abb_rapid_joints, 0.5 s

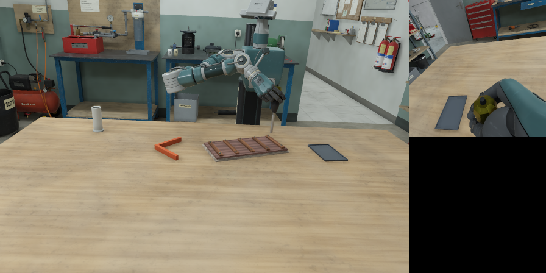R joints 72 50 -61 134 59 -61 103, 453 35 194, -3 76 -65, 100 0 -5, 0, tips 15 40 122, 24 48 123, 6 50 123, -10 44 55, -22 42 51. Torso joints 537. Base. Camera 1684 -306 527, -92 2 -38, 1 100 4
MoveAbsJ [71.6,50.4,-61.2,133.7,58.7,-61.1,102.5], vmax, fine, tool0;
g_MoveTo 0.0;
Set_thumb [14.9,39.6,121.6];
Set_index [23.8,48.4,123.2];
Set_middle [6.2,50.0,123.5];
Set_ring [-10.0,43.8,55.2];
Set_little [-21.9,42.0,51.0];
Set_torso [537.4];
Set_base [0.0,0.0,0.0];

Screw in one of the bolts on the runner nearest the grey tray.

MoveAbsJ [70.4,52.0,-61.2,135.6,57.9,-60.6,102.9], vmax, fine, tool0;
Set_thumb [14.9,68.8,107.5];
Set_index [20.4,38.9,118.8];
Set_middle [4.5,34.0,112.5];
Set_ring [-10.0,42.4,56.6];
Set_little [-21.2,41.3,51.3];
